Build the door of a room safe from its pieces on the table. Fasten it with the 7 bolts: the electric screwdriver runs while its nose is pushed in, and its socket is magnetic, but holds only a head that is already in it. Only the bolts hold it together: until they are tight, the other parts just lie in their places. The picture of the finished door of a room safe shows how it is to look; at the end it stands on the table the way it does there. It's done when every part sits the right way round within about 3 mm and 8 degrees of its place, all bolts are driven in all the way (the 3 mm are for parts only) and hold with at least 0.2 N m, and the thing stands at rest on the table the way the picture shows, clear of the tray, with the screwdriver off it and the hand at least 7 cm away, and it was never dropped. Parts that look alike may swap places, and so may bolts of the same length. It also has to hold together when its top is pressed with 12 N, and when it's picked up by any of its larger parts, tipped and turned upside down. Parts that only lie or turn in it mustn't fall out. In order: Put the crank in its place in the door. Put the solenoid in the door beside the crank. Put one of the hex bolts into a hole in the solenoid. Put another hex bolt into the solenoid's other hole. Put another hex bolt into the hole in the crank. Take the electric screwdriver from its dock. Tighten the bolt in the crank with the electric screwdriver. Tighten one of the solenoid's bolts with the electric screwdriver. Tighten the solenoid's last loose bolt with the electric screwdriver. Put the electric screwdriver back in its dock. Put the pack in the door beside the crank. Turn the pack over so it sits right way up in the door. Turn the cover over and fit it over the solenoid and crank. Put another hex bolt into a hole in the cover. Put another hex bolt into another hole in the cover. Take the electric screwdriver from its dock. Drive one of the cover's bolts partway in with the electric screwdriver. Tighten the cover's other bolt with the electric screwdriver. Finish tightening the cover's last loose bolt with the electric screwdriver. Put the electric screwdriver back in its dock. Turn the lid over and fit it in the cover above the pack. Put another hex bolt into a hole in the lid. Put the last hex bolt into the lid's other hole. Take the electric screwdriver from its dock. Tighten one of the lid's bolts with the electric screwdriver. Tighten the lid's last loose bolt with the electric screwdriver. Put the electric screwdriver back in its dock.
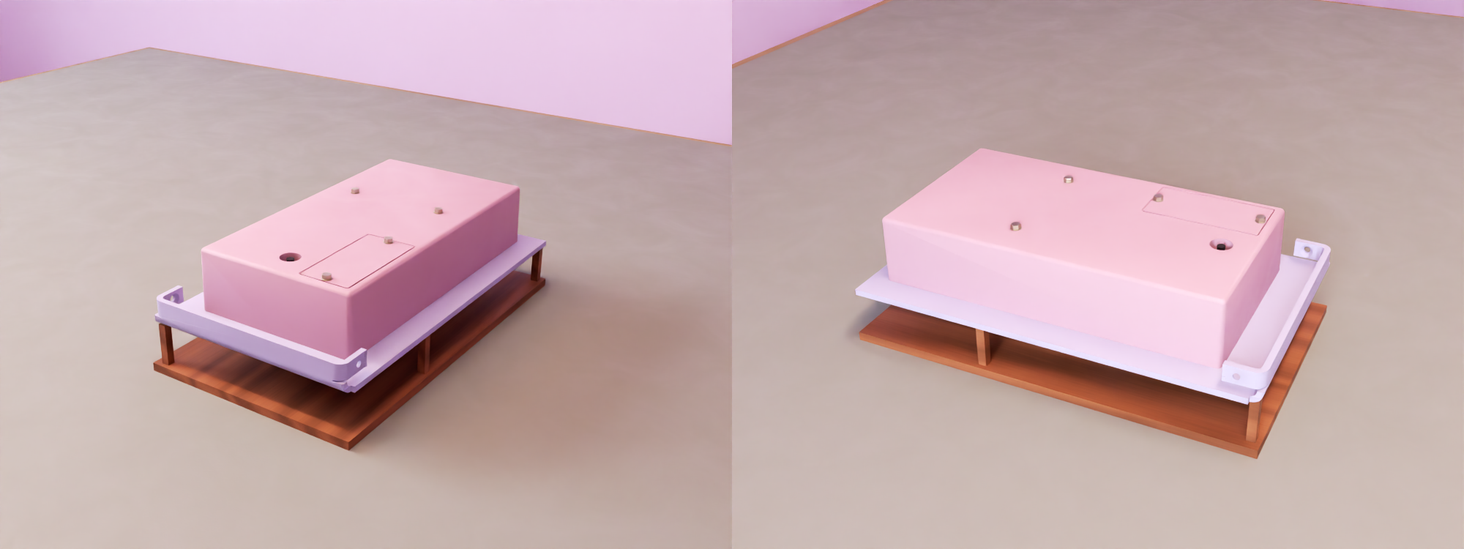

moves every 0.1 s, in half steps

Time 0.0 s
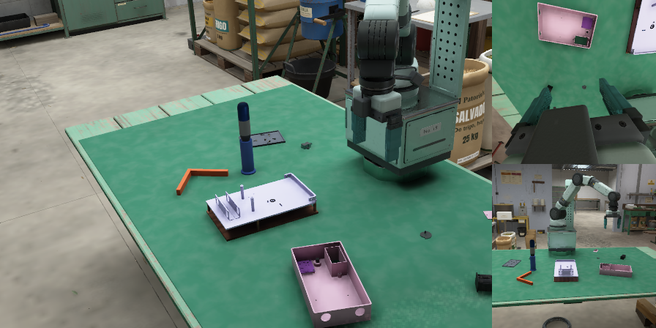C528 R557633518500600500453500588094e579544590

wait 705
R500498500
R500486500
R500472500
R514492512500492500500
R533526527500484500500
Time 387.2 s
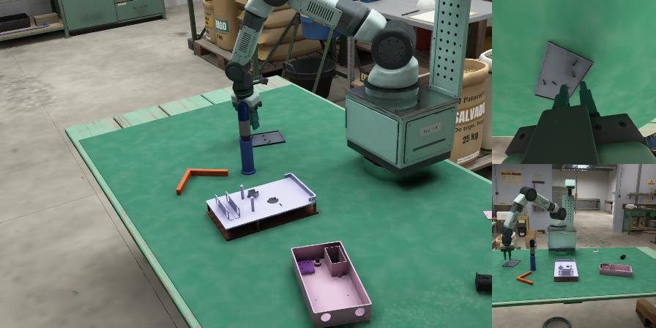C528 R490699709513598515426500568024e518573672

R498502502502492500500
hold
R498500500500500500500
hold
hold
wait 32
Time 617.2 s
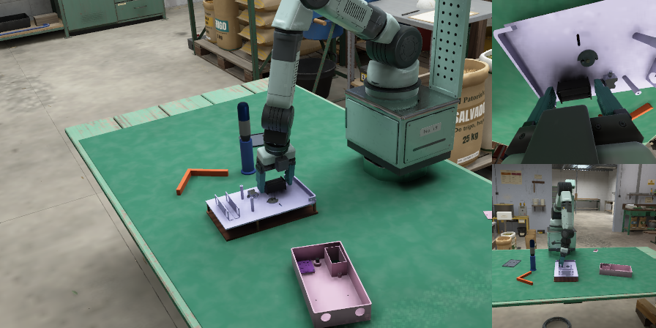C528 R505698600492598519408500461076e532563605

R500500500500500500460
R500500500500500500460
R500500500500500500460
R500500500500500500490
R500500500500500500490
R500500500500500500490
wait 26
R500492502500502500500
R500482502500508500500
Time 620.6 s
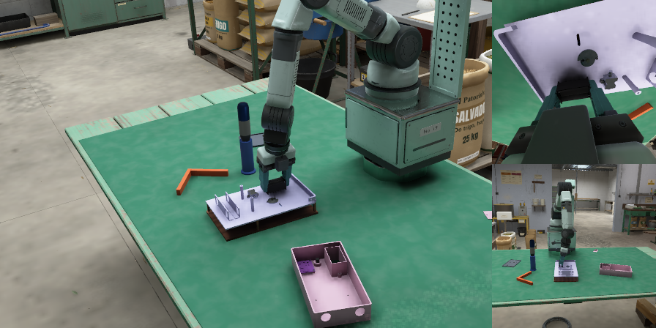C528 R505697600492598519408500462057e532563605

R500484500500516500500
R500492500500524500500
R500498502500532500500
R500500502500536500500
R500500500500536500500
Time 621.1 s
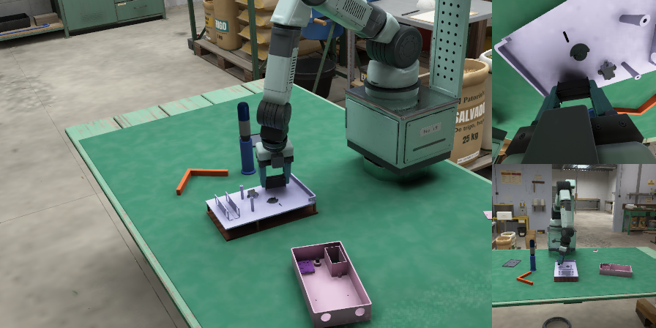C528 R505695601497598521401500485057e531562607

R502498500500538500500
R502498502500538500500
R500500502500536500500
R500500502500538500500
R502500502500538500500
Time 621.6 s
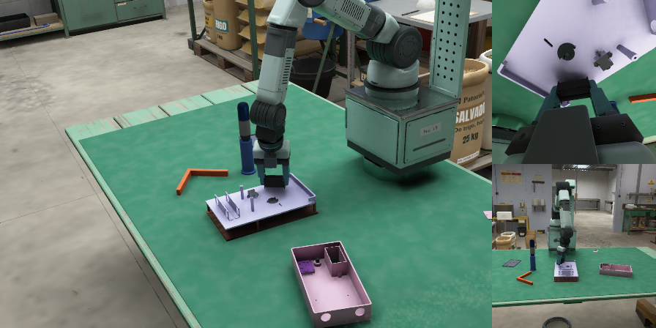C528 R505695601504598520402500520057e530563608

R502500500500538500500
R502500500500536500500
R502500502500536500500
R502500502500538500500
R500500500500538500500
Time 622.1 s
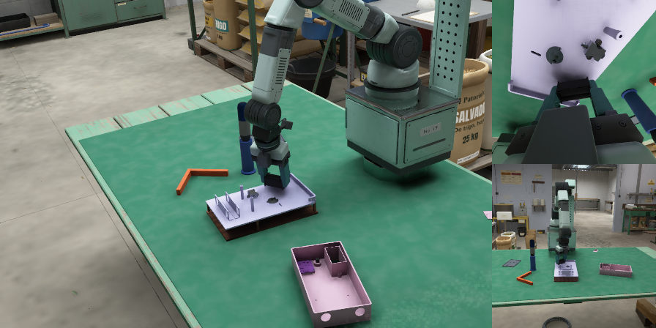C528 R506695601511598518415500553057e529564609

R500498500500536500500
R500498500500536500500
R500500500500536500500
R500500500500538500500
R500500500498538500500
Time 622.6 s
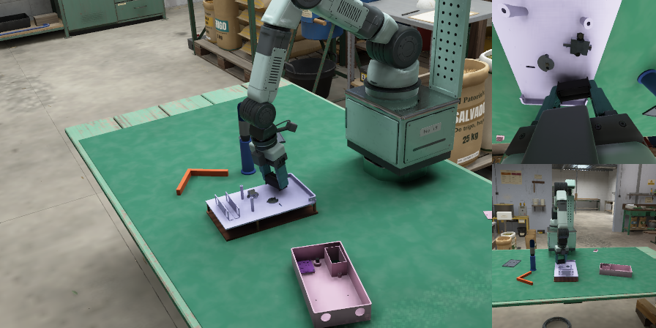C528 R506695601516598513438500579057e528564611

R500500498498536500500
R502500498500536500500
R502498500500538500500
R500498500500536500500
R498498500500536500500
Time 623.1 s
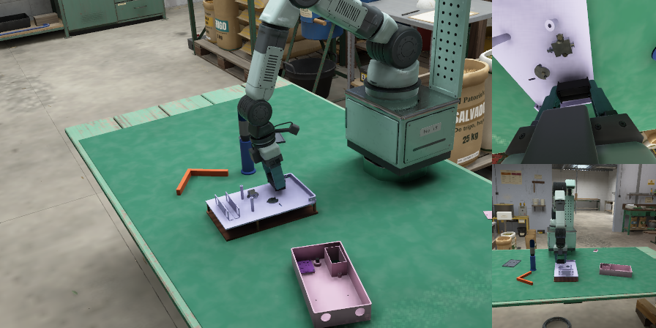C528 R506695601519598506469500595057e527564613

R500500500500538500500
R500500500500538500500
R500500500500538500500
R500500500500538500500
R500500500500536500500
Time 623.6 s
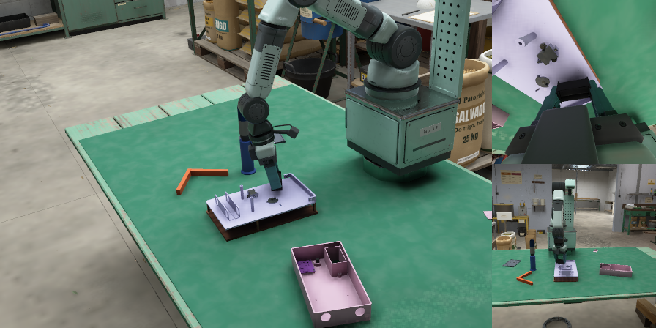C528 R506695601520598499504500600057e526563614

R500500498500536500500
R500500498500536500500
R498500498500536500500
R498498498500538500500
R500498500500538500500
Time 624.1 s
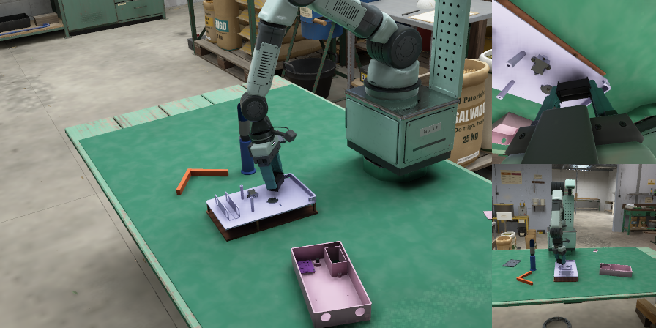C528 R506695600519598492538500593057e526563616

R498500500500536500500
R498502500498536500500
R498500498498538500500
R498500498500538500500
R500500498500538500500
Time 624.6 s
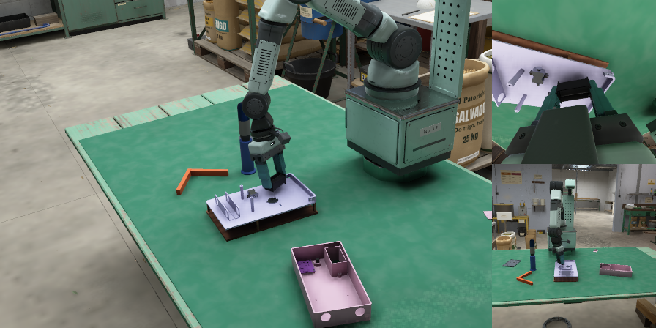C528 R505695600515598486567500574057e526562618

R498498500500536500500
R496498501500536500500
R496498501500532500500
R500500500500528500500
R500500500500524500500
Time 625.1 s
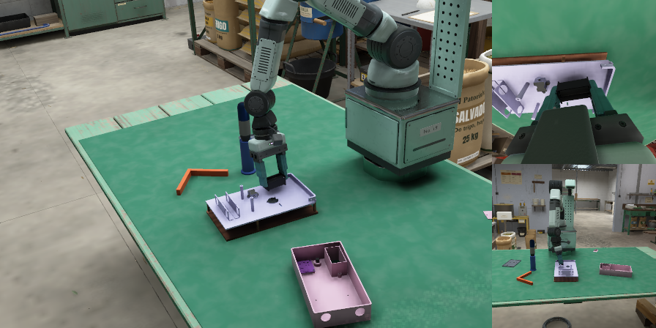C528 R505695600510598482587500549057e526561619

R498500500500520500500
R498506500500514500500
R500514500500508500500
R502512500
hold
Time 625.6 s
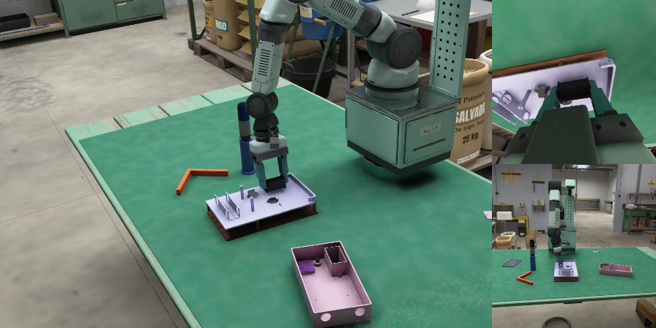C528 R505697600508598481592500539057e525562620

R500500500
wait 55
R500502500
hold
R500502500
R500502500
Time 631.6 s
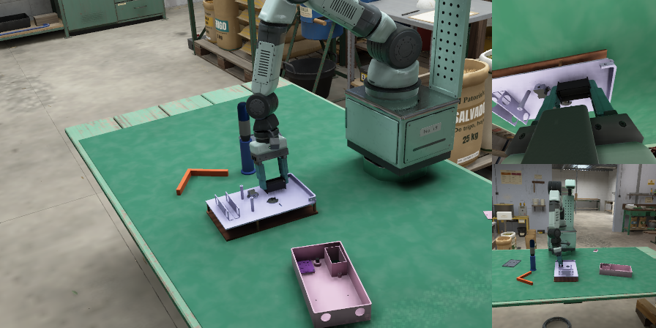C528 R505697600508598481592500539057e525562620

R500502500
R500502500
R500504500
hold
R500502500
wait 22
R500504500500500500514
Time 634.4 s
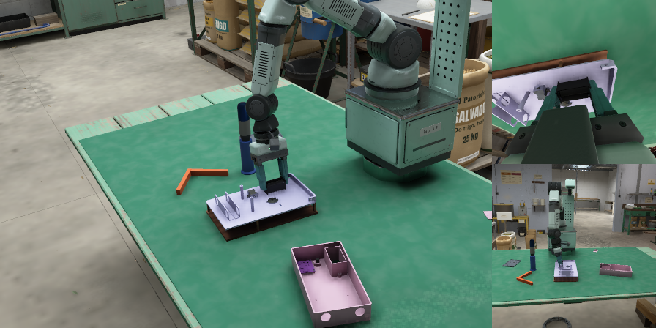C528 R505698600508598481592500539057e524563620

R500504500500500500513
hold
R500502500
hold
hold
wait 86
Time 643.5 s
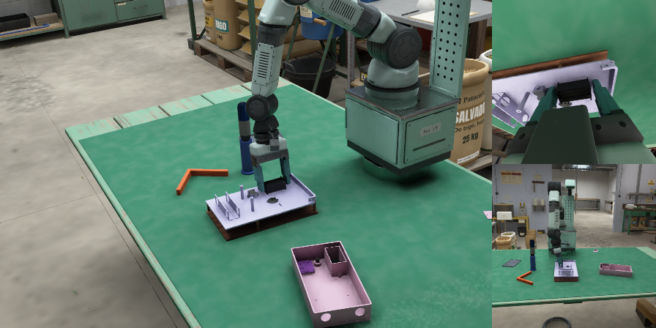C528 R505698600508598481592500539070e524563620

R500500500502500502500
R500500502509500505500
R500500502518500507500
R502500500524500510500
R502500500531500513500
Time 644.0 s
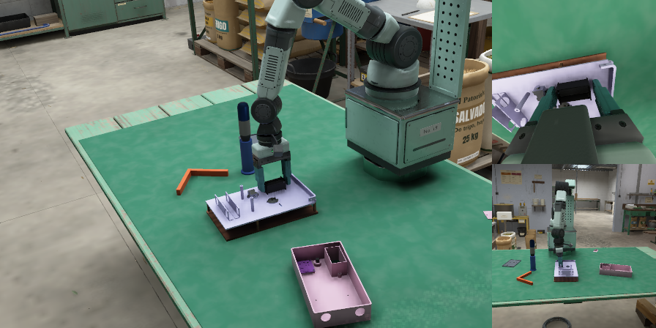C528 R505698600502600495592500539070e530563609

R500500502533500514500
R498500500533500514500
R498500500533500514500
R500500500535500514500
R498500502535500514500
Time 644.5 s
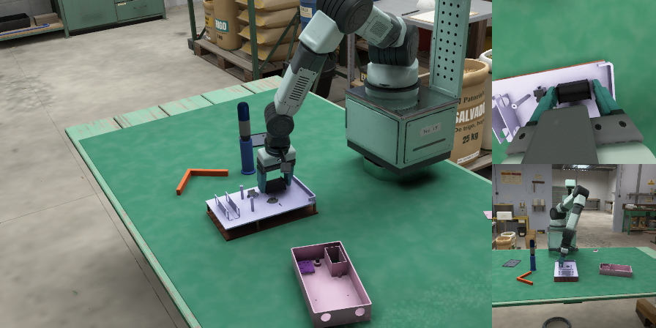C528 R505698601490596525592500539070e550571579

R498500502535500514500
R498498500533500514500
R500498500533500514500
R500500500531500513500
R500500500526498512500
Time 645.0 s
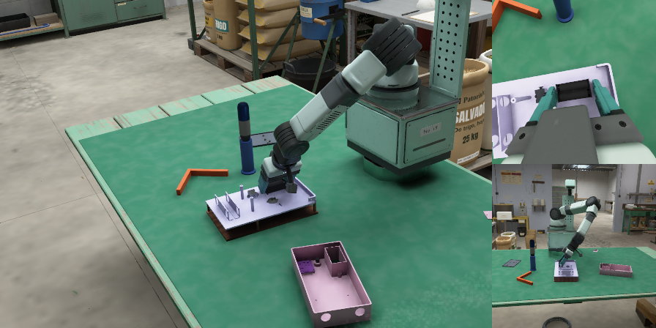C528 R505698601478583552592500539070e573591560

R500498500520498511500
R502498500518500507500
R500500498513500506500
hold
R500500500502500502500
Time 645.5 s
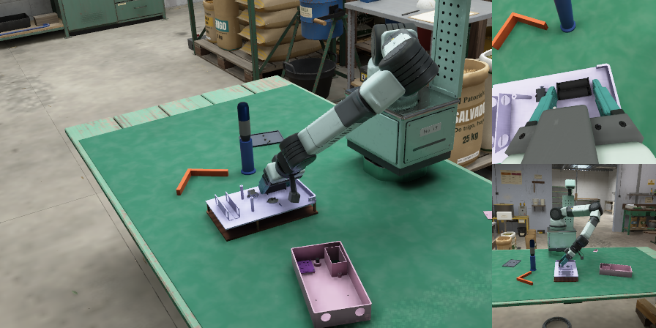C528 R505698600474575561592500539070e582602556

hold
hold
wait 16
R500500500500500500460
R500500500500500500460
R500500500500500500460
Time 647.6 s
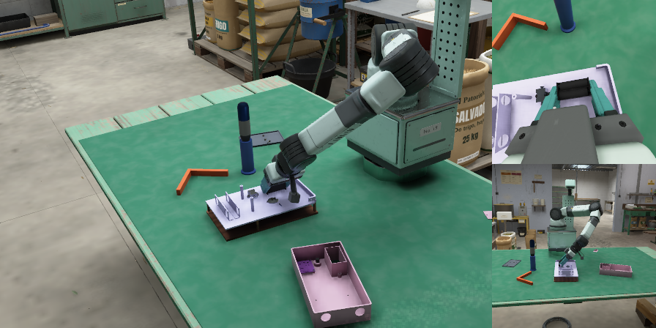C528 R505698600474575561592500539057e583602556

R500500500500500500490
R500500500500500500490
R500500500500500500490
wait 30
R500484502
R500468502500498500500
R500464498495490497500
R499474496491480495500
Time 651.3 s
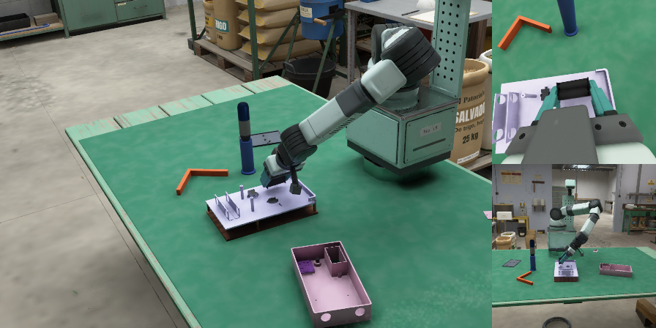C528 R505692600472576558590500544057e584596556

R499486496488470492500
R497494494486464490500
R497498492484462489500
R499500492483458485500
R499500494485456484500
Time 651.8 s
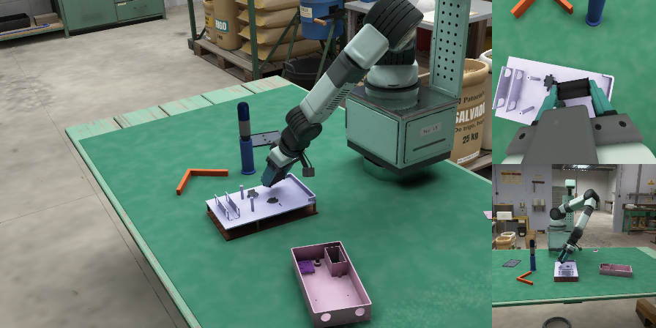C528 R504691599464586535569499573057e575577565

R501498494485456482500
R501498492487456482500
R501498492487458482500
R503498493488458480500
R503498493492458479500
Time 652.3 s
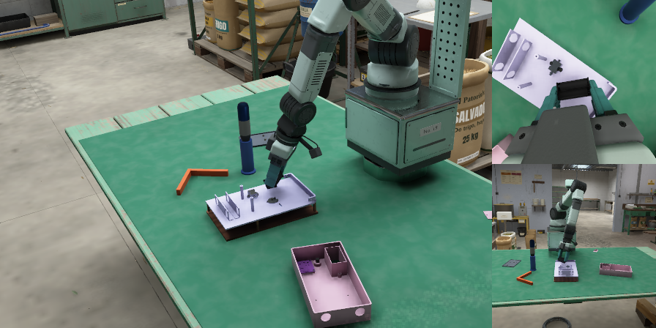C528 R504690597470595511534500594057e554560585

R503500493495460481500
R503500495495462481500
R504500497497466482500
R504500499497466482500
R506502499499466482500
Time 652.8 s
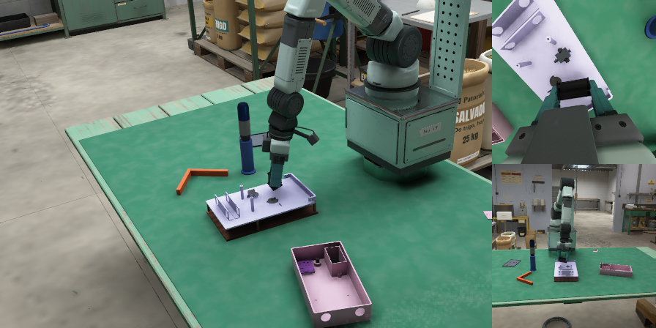C528 R505690596485599500500500600057e540555603

R504500499501468484500
R504500499501468484500
R504500499503466481500
R504500501505464481500
R504500501505464483500
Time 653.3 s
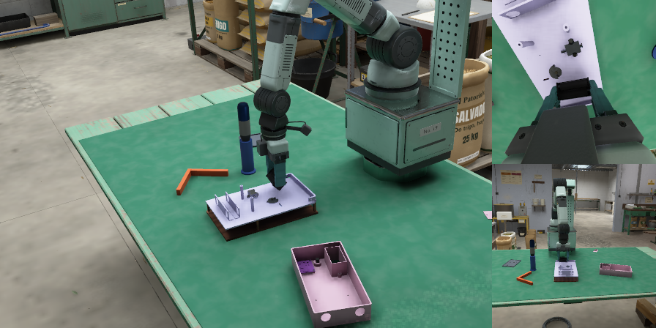C528 R507690596501600500468500595057e532556614

R505500503507462482500
R505500503509460482500
R505500505511460482500
R505500505511460482500
R503498504513458481500
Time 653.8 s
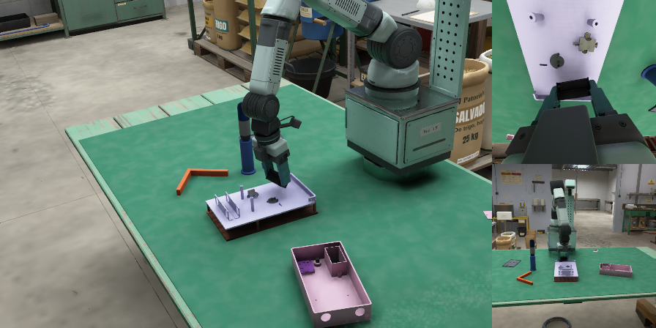C528 R508690597516598512436501577057e527561617

R503500504515458483500e486524490
R503500504516456487500
R501500508516458487500
R499498506518456489500
R499500506521456490500
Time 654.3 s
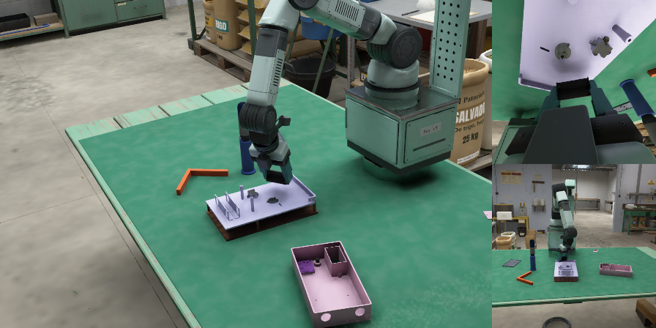C528 R508690598518592535411501545057e525567612

R497500507523456492500
R497500507523454492500
R495500505521454494500
R493500505522456498500
R495500505524456500500
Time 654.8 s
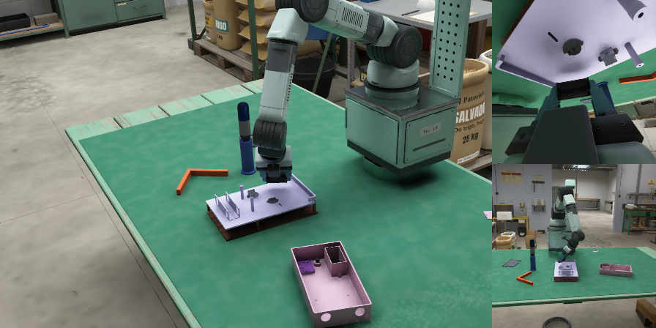C528 R507690600503581558400501505057e528572601

R494498503524454500500
R494500503523456502500
R494500503519460505500
R494502503515468503500
R494504501511476504500
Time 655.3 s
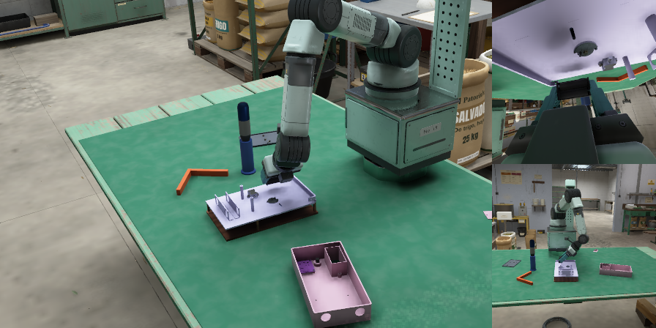C528 R505691601479570568405501469057e535575590

R496514501509482505500
R498524500507488503500
R498526500504492501500
R498524500
R500514500
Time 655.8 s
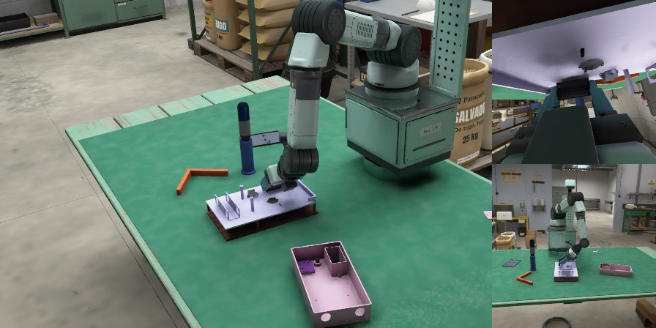C528 R505696601471566569408501461057e536580585

hold
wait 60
R502500498
R501500496
hold
hold
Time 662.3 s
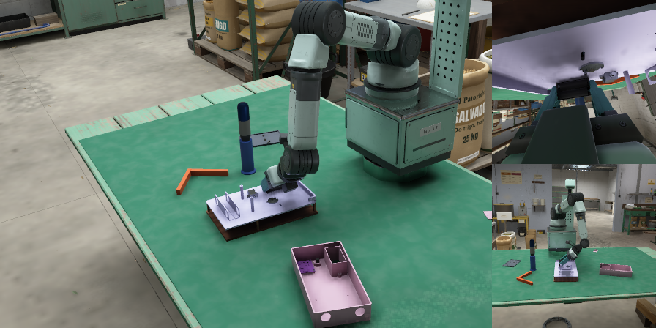C528 R505696600472566569408500462057e536581584

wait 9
R500502500
hold
hold
hold
hold
R500502500
hold
hold
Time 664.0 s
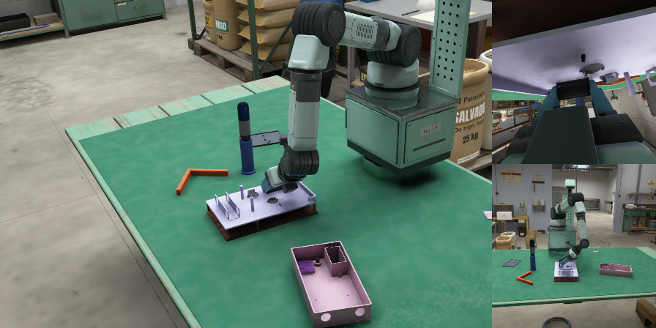C528 R505697600472566569408500462057e536581584

hold
hold
hold
R500502498
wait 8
Re525498479
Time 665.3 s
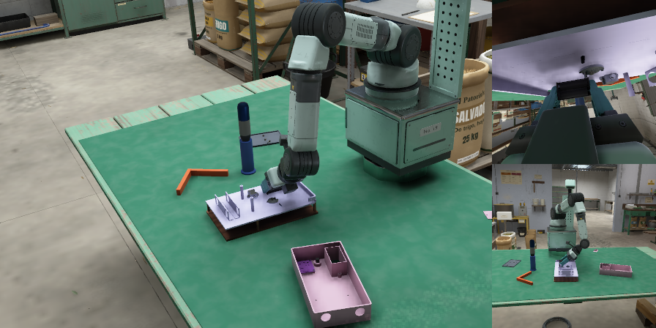C528 R505697600472566569408500462057e536582584

hold
hold
R500500502
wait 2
R500500500500500500514
R500500500500500500513
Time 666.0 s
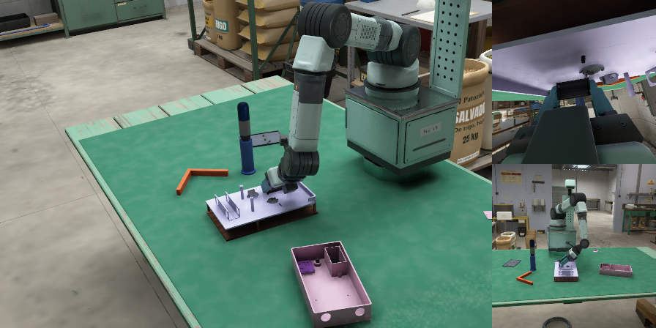C528 R505697600471567569408500462058e539581581

hold
hold
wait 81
R500502500495500497500
R500502500489500494500
R500500500480500491500
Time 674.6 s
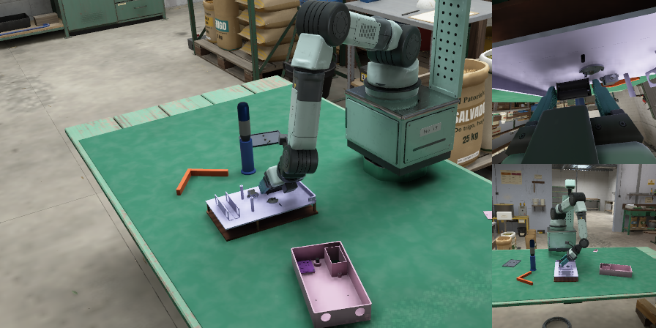C528 R505698600473570566408501461070e538580583

R500500500474500490500
R500500500472500489500
R500500500469500487500
R500502498467500486500
R500502500467500486500
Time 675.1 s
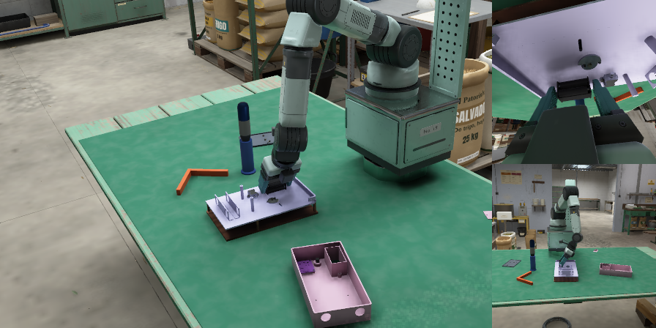C528 R505698600481587545408500461070e534570595

R502500500469500487500
R500500500474500490500
R500500498478500492500
R500500500482500491500
R500500500486500492500
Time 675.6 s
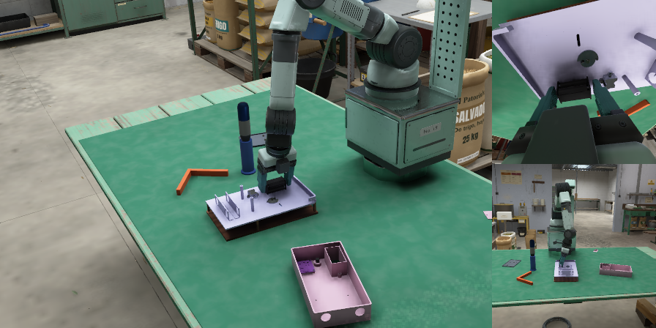C528 R505698600490597524408500461070e528565609

R500500500489500496500
R500500500
hold
hold
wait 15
R500500500500500500460
